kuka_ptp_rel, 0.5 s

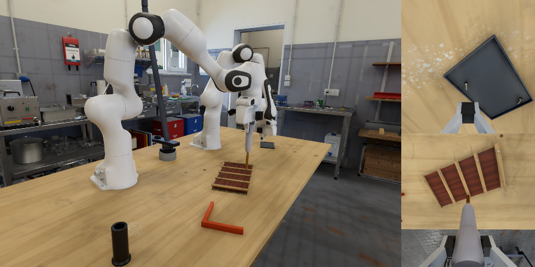R joints 7 12 37 120 -10 50 50, 481 26 245, 2 0 -100, 0 100 0, 34. L joints -16 17 -26 154 38 13 -186, 306 660 45, 0 -1 -100, 95 -30 1, 0. Camera 904 -930 464, -57 79 -23, 81 59 2

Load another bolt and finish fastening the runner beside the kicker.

R: GRIP(24.5)
L: PTP_REL {A1 -2.63, A2 1.47, A3 2.92, A4 -0.62, A5 2.57, A6 -1.36, A7 -3.44}
